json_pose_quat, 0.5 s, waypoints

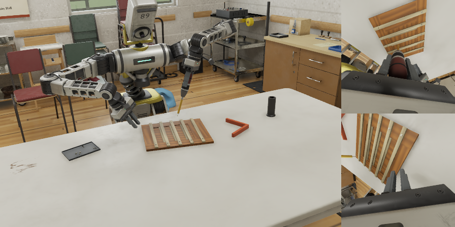R 389 -154 94, 0 51 -86, 44 -77 -46, 13. L 367 120 234, 0 -33 -94, 73 -65 23, 36. Base. Camera 1744 -518 734, -85 34 -39, 39 92 -5
{"right": {"position": [0.389, -0.154, 0.094], "rotation": [0.257, -0.940, -0.217, -0.061], "gripper": 0.013}, "left": {"position": [0.367, 0.120, 0.234], "rotation": [0.155, 0.906, 0.389, -0.066], "gripper": 0.036}, "base": [0.000, 0.000, 0.000]}

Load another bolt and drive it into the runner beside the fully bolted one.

{"right": {"position": [0.378, -0.235, 0.085], "rotation": [0.158, -0.963, 0.213, 0.034]}, "left": {"position": [0.336, 0.150, 0.233], "rotation": [0.060, 0.997, 0.053, 0.000], "gripper": 0.000}}
